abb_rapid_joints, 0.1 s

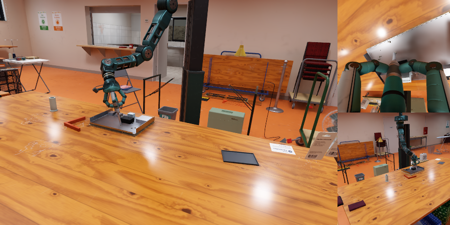R joints -35 25 57 51 -71 112, 373 353 118, -23 14 -96, 8 -98 -16, 24, tips 0 -21 135, 18 11 134, -17 10 133. Torso joints 815. Base. Camera 231 1474 494, -12 -93 -34, -99 11 5
MoveAbsJ [-35.4,25.2,57.4,51.1,-71.2,112.2], vmax, fine, tool0;
g_MoveTo 24.3;
Set_thumb [0.0,-20.7,134.7];
Set_index [18.3,10.5,133.9];
Set_middle [-17.0,9.8,133.5];
Set_torso [815.5];
Set_base [0.0,0.0,0.0];

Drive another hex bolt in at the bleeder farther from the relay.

MoveAbsJ [-35.2,25.1,58.1,50.9,-71.7,112.6], vmax, fine, tool0;
g_MoveTo 8.9;
Set_thumb [0.0,-11.6,128.8];
Set_index [0.8,0.6,119.5];
Set_middle [-1.0,5.8,122.5];
Set_base [0.2,0.0,0.0];
